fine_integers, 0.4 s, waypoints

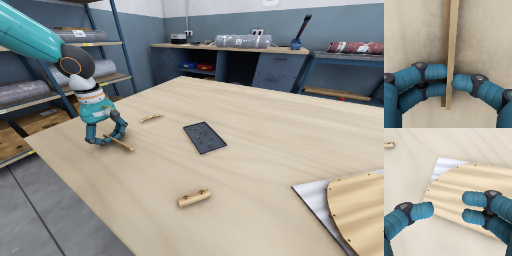R 423 -241 137, 10 63 -77, 85 -45 -27, 30, tips 0 -24 130, 12 23 131, -12 23 131. L 328 439 4, 0 1 -100, -100 -2 0, 2, tips 0 11 129, 12 -7 130, -12 -7 130. Base. Head 30 36. Camera 184 44 291, 70 41 -59, 51 -86 0
42347,-24091,13713,-22285,-12054,-5500,3047,0,-2430,12968,1152,2326,13104,-1151,2327,13104,32763,43863,423,-22352,21984,36,157,0,1144,12930,1152,-734,13005,-1151,-713,13025,0,0,0,5321,6293

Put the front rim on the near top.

44788,-17236,12718,-23205,-6650,-3481,3069,0,-2411,12962,1152,2318,13112,-1152,2318,13112,32808,43890,518,-22349,21965,4,24,0,740,12767,1151,-357,12834,-1152,-359,12850,-2,0,0,5300,6293
